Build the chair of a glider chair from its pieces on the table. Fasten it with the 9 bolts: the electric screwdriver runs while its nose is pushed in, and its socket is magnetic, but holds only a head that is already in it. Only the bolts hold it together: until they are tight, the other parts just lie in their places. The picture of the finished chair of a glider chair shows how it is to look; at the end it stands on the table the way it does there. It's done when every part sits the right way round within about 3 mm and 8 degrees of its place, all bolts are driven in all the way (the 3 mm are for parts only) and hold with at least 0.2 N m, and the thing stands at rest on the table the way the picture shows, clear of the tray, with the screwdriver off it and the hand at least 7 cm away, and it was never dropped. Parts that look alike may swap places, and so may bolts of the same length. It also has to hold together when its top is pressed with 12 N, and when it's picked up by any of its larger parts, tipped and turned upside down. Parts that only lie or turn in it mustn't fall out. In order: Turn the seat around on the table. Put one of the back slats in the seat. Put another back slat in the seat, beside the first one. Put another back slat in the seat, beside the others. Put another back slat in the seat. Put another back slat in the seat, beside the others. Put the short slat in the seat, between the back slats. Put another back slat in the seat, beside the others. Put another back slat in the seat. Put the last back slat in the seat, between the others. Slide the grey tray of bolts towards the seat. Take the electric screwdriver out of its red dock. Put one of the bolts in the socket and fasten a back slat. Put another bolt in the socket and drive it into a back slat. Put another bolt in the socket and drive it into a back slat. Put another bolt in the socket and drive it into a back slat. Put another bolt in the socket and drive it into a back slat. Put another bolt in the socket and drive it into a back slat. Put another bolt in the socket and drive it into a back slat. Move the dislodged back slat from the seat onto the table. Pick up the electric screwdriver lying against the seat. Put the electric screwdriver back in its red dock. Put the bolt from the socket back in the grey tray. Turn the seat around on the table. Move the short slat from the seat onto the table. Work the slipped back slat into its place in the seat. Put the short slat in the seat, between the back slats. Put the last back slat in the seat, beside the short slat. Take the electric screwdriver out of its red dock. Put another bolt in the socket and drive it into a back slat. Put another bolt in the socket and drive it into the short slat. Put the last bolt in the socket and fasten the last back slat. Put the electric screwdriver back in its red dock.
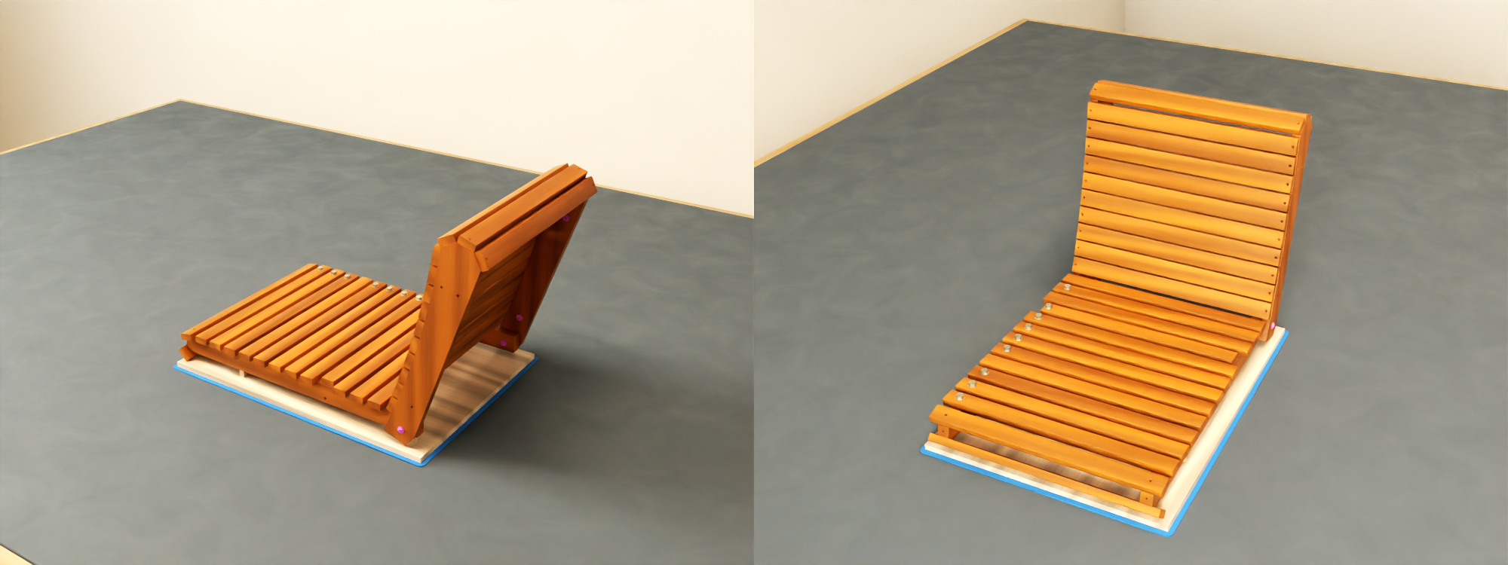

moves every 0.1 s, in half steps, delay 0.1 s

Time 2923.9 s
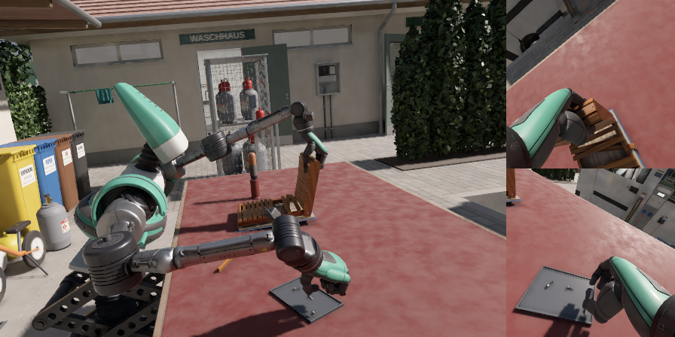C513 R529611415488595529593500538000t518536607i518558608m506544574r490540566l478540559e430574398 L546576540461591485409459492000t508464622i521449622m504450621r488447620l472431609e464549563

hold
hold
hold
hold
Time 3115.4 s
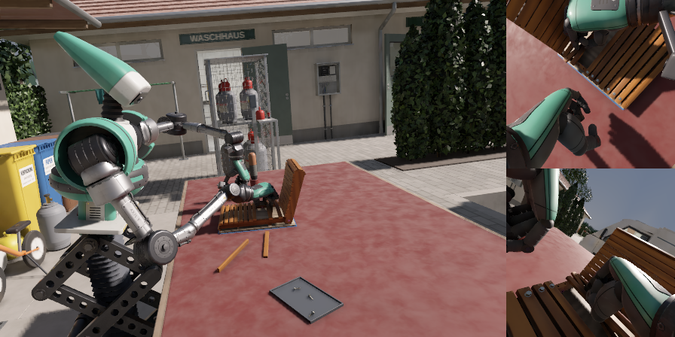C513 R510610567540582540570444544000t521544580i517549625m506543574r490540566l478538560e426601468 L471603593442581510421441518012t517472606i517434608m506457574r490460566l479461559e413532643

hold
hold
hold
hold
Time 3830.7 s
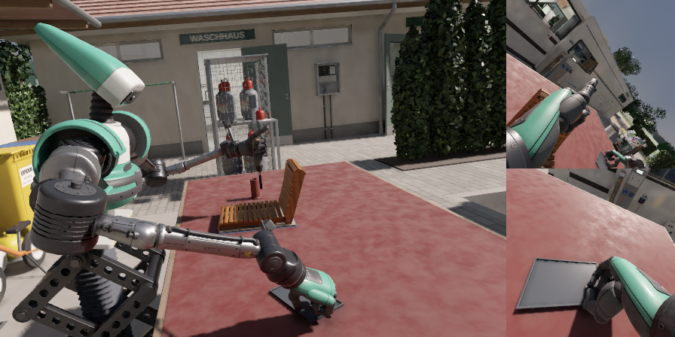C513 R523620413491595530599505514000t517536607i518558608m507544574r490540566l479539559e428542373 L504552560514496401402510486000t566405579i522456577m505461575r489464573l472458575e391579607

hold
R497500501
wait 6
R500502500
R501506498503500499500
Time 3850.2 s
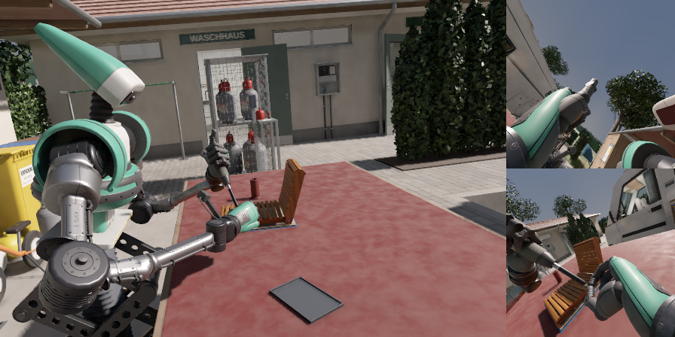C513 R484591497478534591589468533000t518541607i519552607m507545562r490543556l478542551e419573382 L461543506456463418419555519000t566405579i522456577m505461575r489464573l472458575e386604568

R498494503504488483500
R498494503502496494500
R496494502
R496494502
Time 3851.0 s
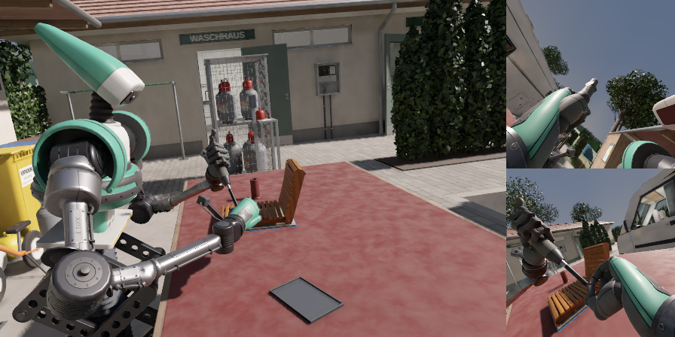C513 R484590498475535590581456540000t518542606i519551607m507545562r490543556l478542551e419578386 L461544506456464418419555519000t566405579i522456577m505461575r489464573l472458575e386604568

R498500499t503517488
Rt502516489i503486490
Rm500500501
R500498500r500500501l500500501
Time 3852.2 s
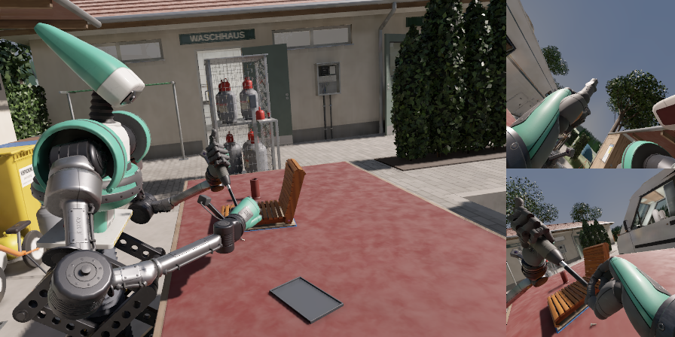C513 R484589498475535590581456540000t518543607i519551608m507545565r490543558l478541553e419578386 L461544506456463418419555519000t566405579i522456577m505461575r489464573l472458575e386604568

hold
Rm499500501r500499500
hold
Rm500500501
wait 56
R499498497 L498494503
R502494489 L494482513503498499500
R506492480498500499500 L495474533507496504500
R508492477492498497500 L503476557514490512500
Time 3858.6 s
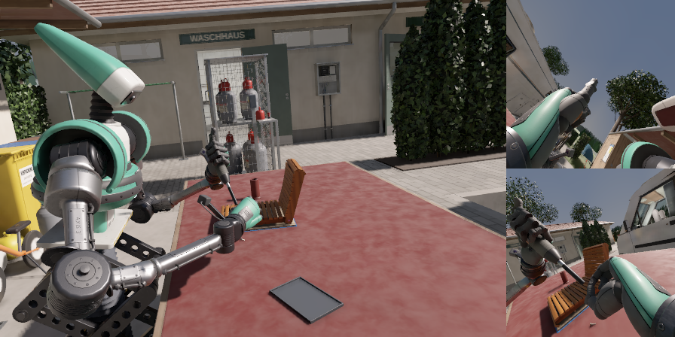C513 R484589497475535590581456540000t518543607i519551608m507544566r490542558l479541553e419577385 L460542508457464417418554519000t566405579i522456577m505461575r489464573l472458575e386604569

R508500484483496496500 L514482581521484519500
R507510500474494495500 L525490597527478525500
R506520513467492493500t501510493i502490494m500500501r500500501l500500501 L529494605526474529500
R505526522462492492500t501504496i501496497m500500502r500499502 L530496608525470531500e451436592
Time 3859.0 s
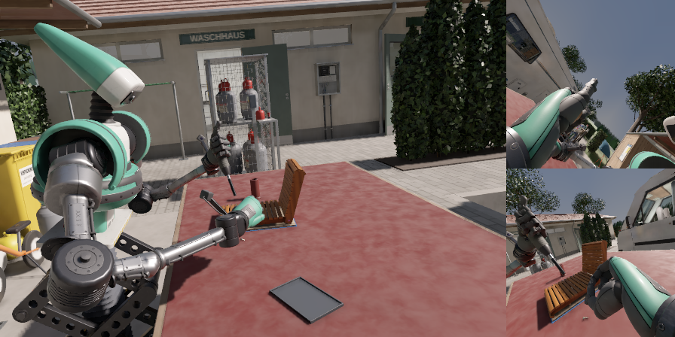C513 R486590495473547584578460548000t518543607i519551608m507544566r490542558l479541553e422572382 L464539524472472408409539515000t566405579i522456577m505461575r489464573l472458575e381599583

R502530525458492491500t500496499i500504499m500497505r500497504l500500503 L528494607524468530500
R501532527458492491500t500493500i499507500m500498505r500499506l501498505 L529492605520464528500
R500532529458492491500m500499504 L529494605517462528500
R502532530458492491500r500501503 L532496605516460527500
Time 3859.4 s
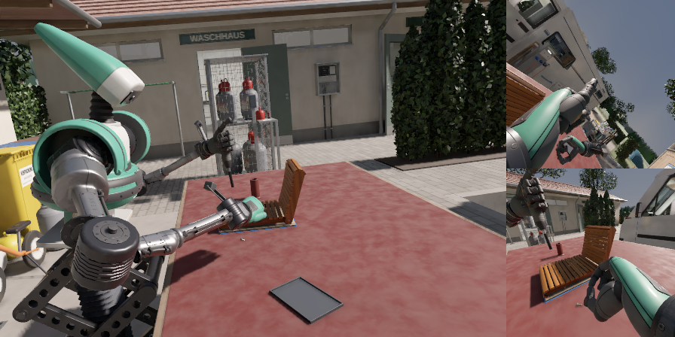C513 R486598499472570566573471562000t518538606i519555607m507542571r490540563l479540557e434562383 L471539545499484401402518498000t566405579i522456577m505461575r489464573l472458575e371586599

R503530528459492490500m499500502r500500502l500500502 L532496605514458523500e454432541
R502530525462494492500m499500502 L532496605511456519500
R502528523467494493500m500501502 L529498602508456517500
R503524521469494492500m500501501 L527498597506456513500
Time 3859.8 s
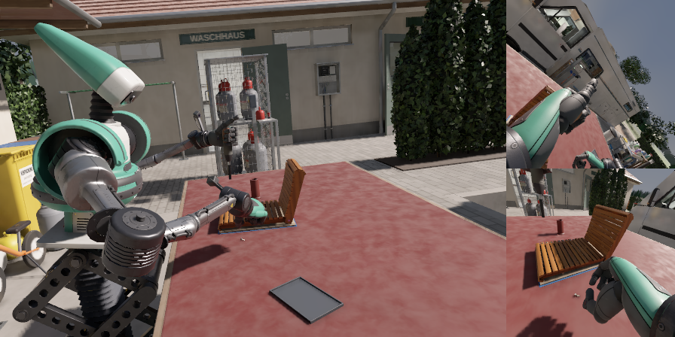C513 R487605504473586543568485571000t518536607i518558608m506542573r490540566l479539559e444561389 L479539566529494405405504471000t566405579i522456577m505461575r489464573l472458575e362573607

R503524521471494493500m500501501 L527498590506460509500
R502526518476496494500e534502536 L524498580506464506500
R500526514480496494500 L521500571502468504500i500500496
R499526509486498496500 L517500559502472501500e486456515
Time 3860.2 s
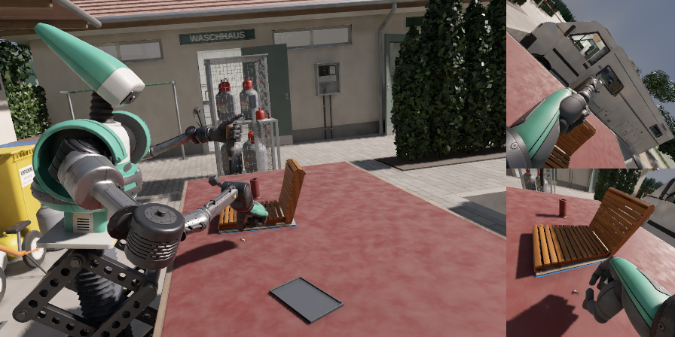C513 R487610507476594526565496576000t518536607i518558608m506543574r490540566l479539560e451563397 L485539584553499415415500447000t566405579i522456577m505461575r489464573l472458575e358564610

R498522506491498499500 L514498548503478499500
R498520503 L510498535502482501500r500499495
R499514502 L507498526502488501500
hold
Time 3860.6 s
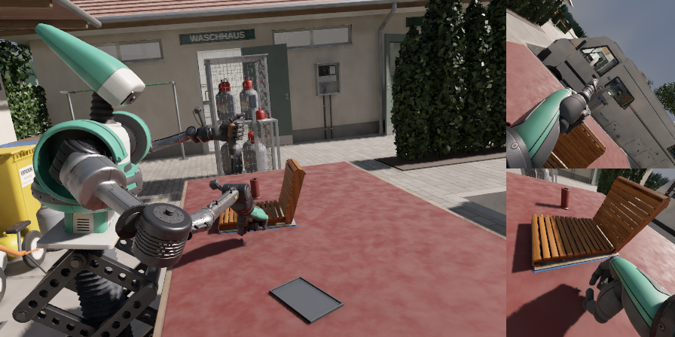C513 R487615509476595520564500577000t518536607i518558608m506543574r490540566l479539560e454564400 L488539593565499424424500435000t566405579i521457577m505461575r489464573l472458575e356557613

hold
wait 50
R498500499
R495504504
R491506506
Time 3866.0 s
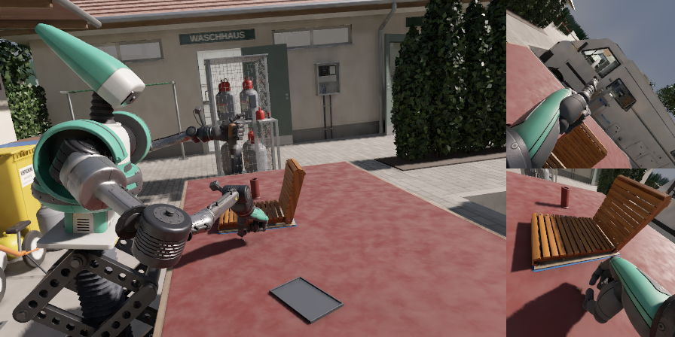C513 R487615509476595520564500577000t518536607i518558608m506543574r490540566l479539560e453564400 L488539594566500424424500434000t566405579i521457577m505461575r489464573l472458575e355556613

R487508508
R487508508
R489514510
R490516508
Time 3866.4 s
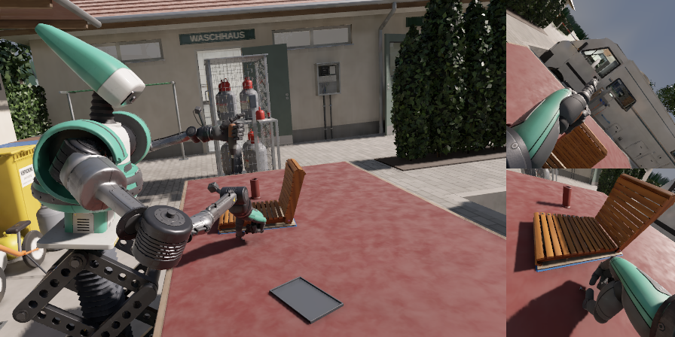C513 R485617510476595520564500577000t518536607i518558608m506543574r490540566l479539560e453565401 L488539594566500424424500434000t566405579i521457577m505461575r489464573l472458575e355556613

R495516504
R497512501
hold
hold
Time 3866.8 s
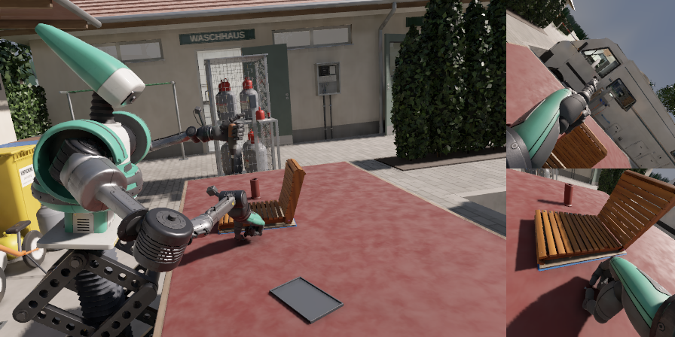C513 R484620511476595520564500577000t518536607i518558608m506543574r490540566l479539560e453567402 L488539594566500424424500434000t566405579i521457577m505461575r489464573l472458575e355556613

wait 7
R500502500
R500504500
R498506499
R498506499
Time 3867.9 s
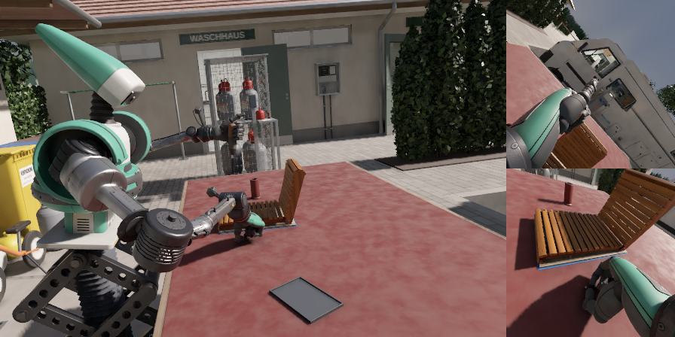C513 R484621511476595520564500577000t518536607i518558608m506543574r490540566l479539560e453567402 L488539594566500424424500434000t566405579i521457577m505461575r489464573l472458575e355556613

R499506497
R501504498
R500504500
R500504500
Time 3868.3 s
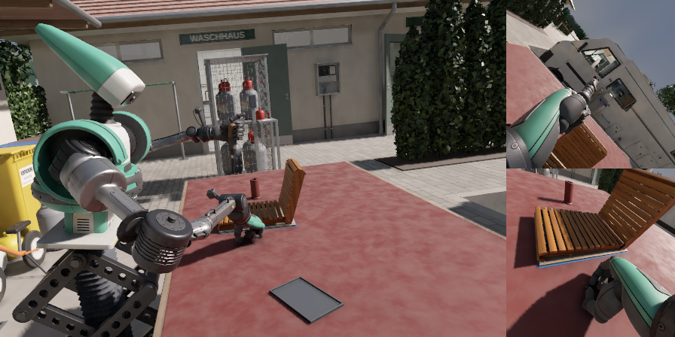C513 R484622511476595520564500577000t518536607i518558608m506543574r490540566l479539560e453568402 L488539594566500424424500434000t566405579i521457577m505461575r489464573l472458575e355556613

R500498500
hold
R500498500t499500500
hold
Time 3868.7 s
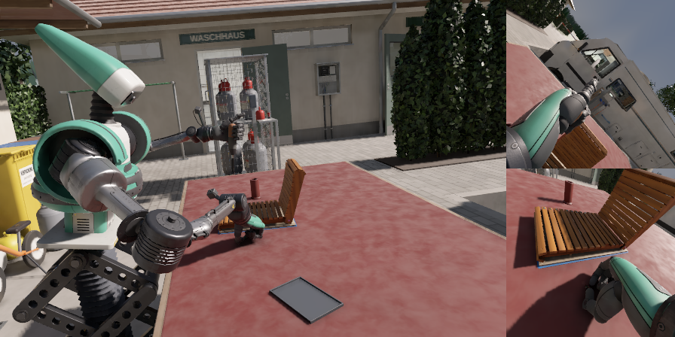C513 R484622511476595520564500577000t517536606i518558608m506543574r490540566l479539560e453568402 L488539594566500424424500434000t566405579i521457577m505461575r489464573l472458575e355556613

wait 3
R500502500
Rt501499500
R498502499t500502499i500498499m500500499r500500499l500500499
R498502499t501504498i501496498m500500497r500500497l500500497
Rt501506497i501494497
R500502500m500500497r500500497l501500497
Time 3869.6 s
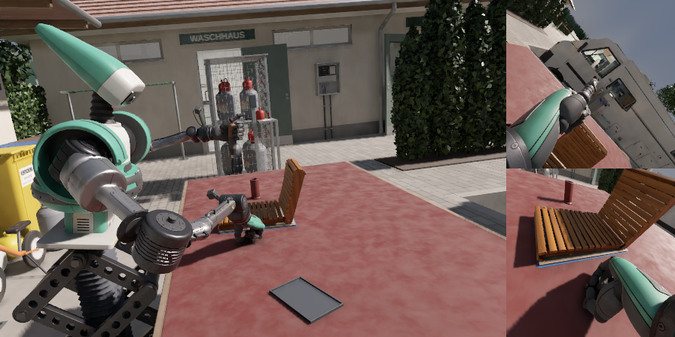C513 R484622511476595520564500577000t518538605i519556606m506543572r490540564l479539558e453568402 L488539594566500424424500434000t566405579i521457577m505461575r489464573l472458575e355556613

Rt500503499m500500497r500500497l501501498
Ri500497499m500500497l501501498
Rm500500497r500500497l500500498
Rt500503499m500500497l500500498
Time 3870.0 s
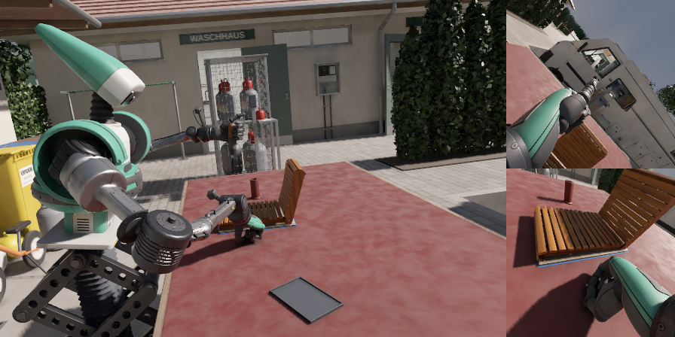C513 R484623511476595520564500577000t518540604i519554606m506543568r490540561l479540555e453568402 L488539594566500424424500434000t566405579i521457577m505461575r489464573l472458575e355556613

R500498500t500504499i500496499m500500497r500501497l500500498
R498496499m500500497r500501497l500501498
R500492500i501496498l500501498
R500488500t501505498i501495498m500501498r500501498
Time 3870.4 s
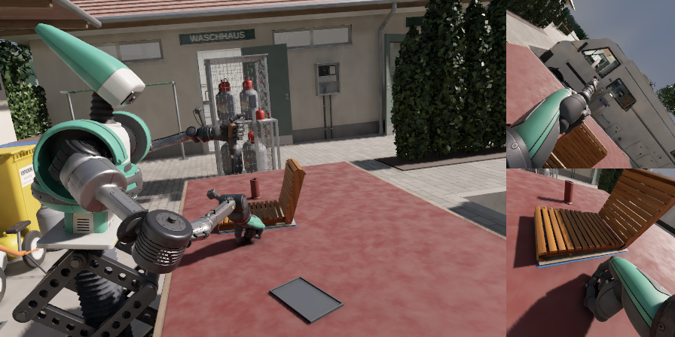C513 R484622511476595520564500577000t518540605i519553607m506543565r490541558l479541552e453568402 L488539594566500424424500434000t566405579i521457577m505461575r489464573l472458575e355556613

R500484500l500501499
R498482499r500501499
R500482500m500501499r499502499
R500484500
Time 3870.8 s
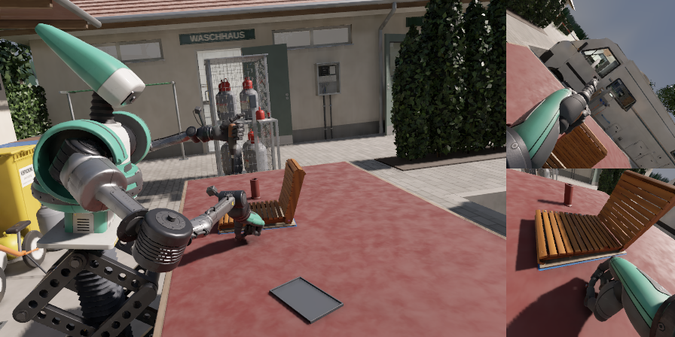C513 R484619511476595520564500577000t518540606i519553607m506544563r490542556l478542551e453567402 L488539594566500424424500434000t566405579i521457577m505461575r489464573l472458575e355556613

hold
hold
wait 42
R498498499t500507496i501494496m500500501 L497498498
R498490499t501513492i502489492r500500501l500500501 L489502488502506497500
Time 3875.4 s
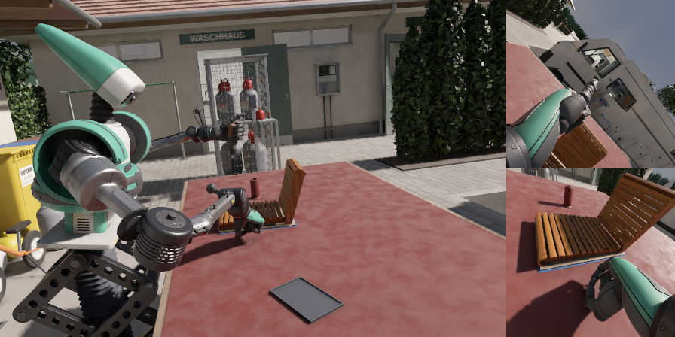C513 R484618511476595520564500577000t518540606i519553607m506545563r490543556l478542551e453567402 L488539594566500424424500434000t566405579i521457577m505461575r489464573l472458575e355556613

R498482499t502517489i503485489 L478508476504514491500
R499474497501498503500 L466514461505524484500
R496470495500496507500i503484488r500500499l501500499 L457518448508532481500
R492468490502492516500m500500499 L448522433509538475500
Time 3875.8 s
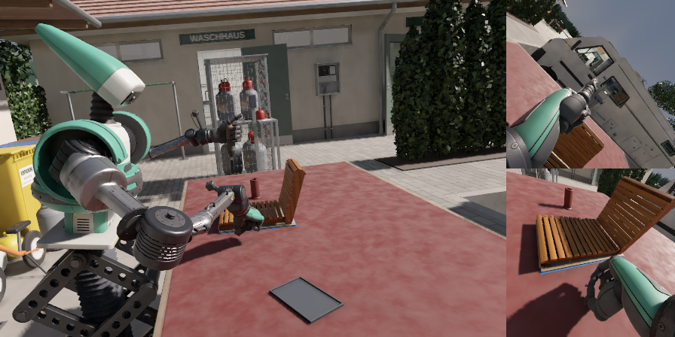C513 R484615511476595520564500577000t518541606i520553607m506545563r490543557l478542552e453566401 L484540590559497419420506441000t566405579i521457577m505461575r489464573l472458575e355568607

R488470485503488521500 L441524423510544471500m500499495
R487472480502486525500t503517488 L435524417509548468500
R483472479503484528500 L432524417511548469500i500500496e516554439
R483474479504484531500 L434526418511548469500
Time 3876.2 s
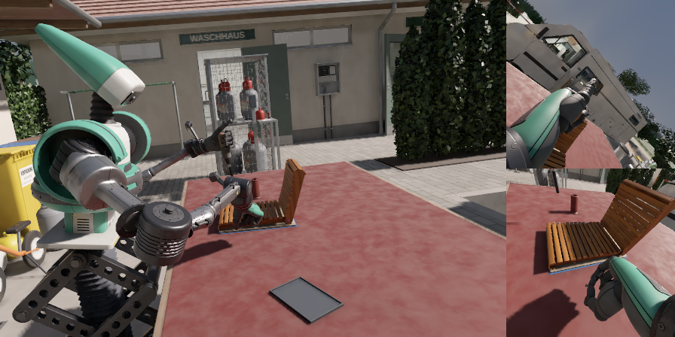C513 R481608508460590519557508582000t518541606i519553607m506545563r490543556l478542551e454562400 L470545572529492405409528470000t566405579i521457576m505461575r489465573l472458575e359590589

R483474482504482531500 L434528418511548469500e513528465
R485476483503484528500 L435528417511548469500
R487478484502486525500 L436528415511548469500i501500496
R488480485502488523500 L436526415512548467500
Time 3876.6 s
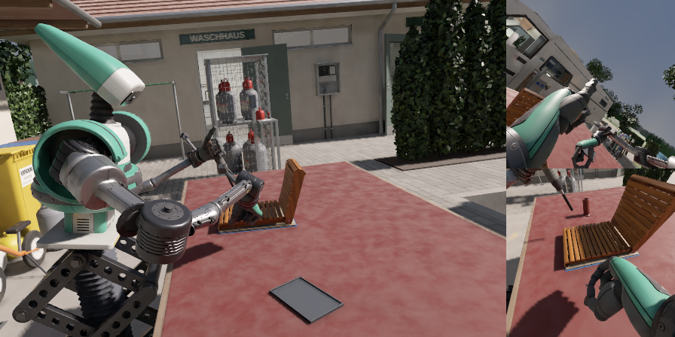C513 R477604504443581516546515587000t518541606i519553607m506545563r490543556l478542551e455562400 L458550558501495400411546496000t566405579i521457576m505461575r489465572l472458575e361594583

R487482487501488520500 L435526417512548467500e519510493
R489484488502488518500 L435524417512548467500
R490486489502490516500 L435524417511548469500i500500496
R492488490500492514500 L433524416511548469500
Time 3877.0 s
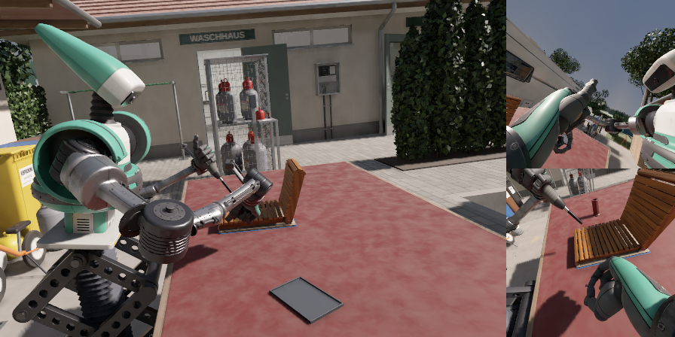C513 R474600501431571512536520591000t518541606i519553607m506545563r490543556l478542551e455563402 L444556541470504405428564526000t566405579i522457576m505461574r489465572l472458575e365597580

R494490491501492513500 L434524414512546467500
R493492493501494510500 L437522418513544470500
R493494496500496507500 L442520421511540472500
R497496498499498504500 L451522429510536473500
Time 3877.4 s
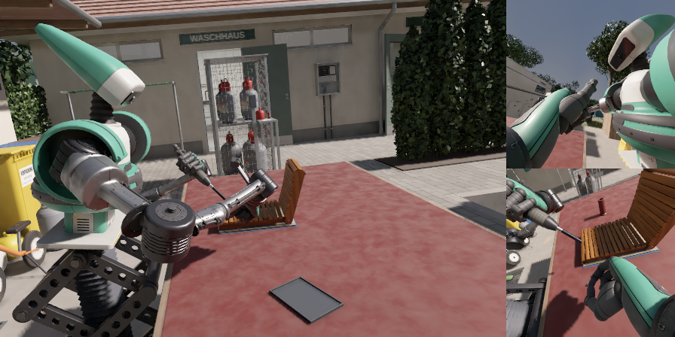C513 R473597500424565509530522593000t518541606i519553607m506545563r490543556l478542551e456563403 L430561525444519419454574549000t566405579i522457576m505461574r489465572l472458575e370599579

L465524437508532477500m500499495
L483526449507524483500
L501528458505514489500
L513526473504506493500i500500496
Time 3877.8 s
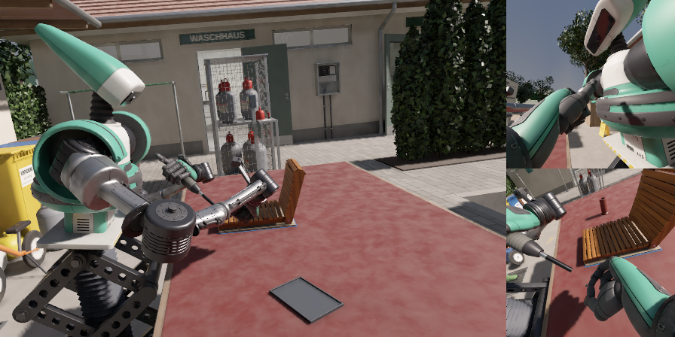C513 R472597499423563508528523593000t518541606i519553607m506545563r490543556l478542551e456563403 L422566513431532435479577560000t566405579i522457576m505461574r489465572l472458575e378601577

L517520485
L513510494
hold
hold
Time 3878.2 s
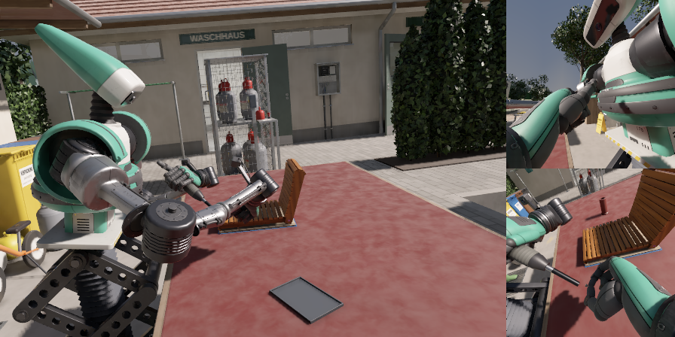C513 R472597499423563508528523593000t518541606i519553607m506545563r490543556l478542551e456563403 L425571509430534437482577562000t566405579i522457576m505461574r489465572l472458575e382602575

hold
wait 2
L500498500501500496500
hold
hold
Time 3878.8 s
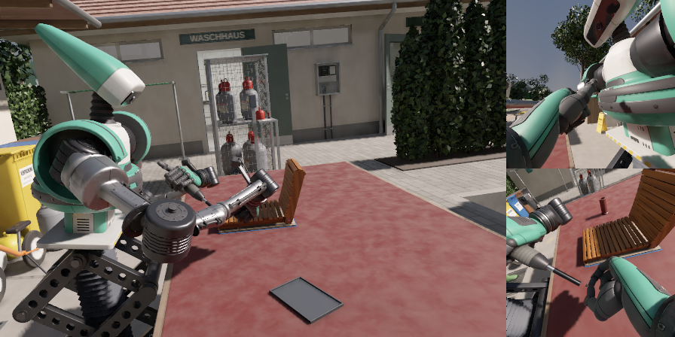C513 R472597499423563508528523593000t518541606i519553607m506545563r490543556l478542551e456563403 L425571509431535437483577562000t566405579i522457576m505461574r489465572l472458575e382602575

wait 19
R497500498507504497500
R497500498513510494500
R495500497519516493500
R497498498520518492500e469500460
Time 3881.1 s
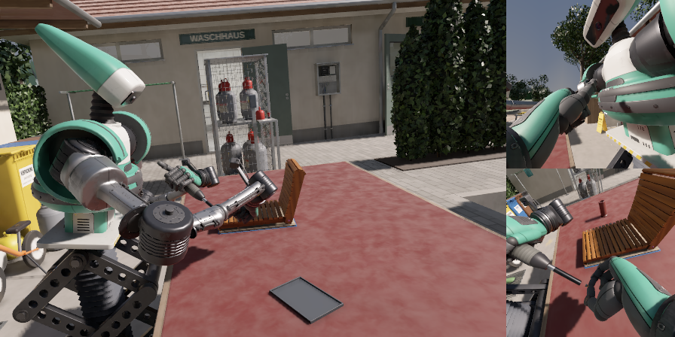C513 R472597499425564513531518593000t518541606i519553607m506545563r490543556l478542551e454564401 L425571509431535437483577562000t566405579i522457576m505461574r489465572l472458575e382602575

R495500497521520490500
R498498496522520488500
R497500498525520488500
R497498498527520489500
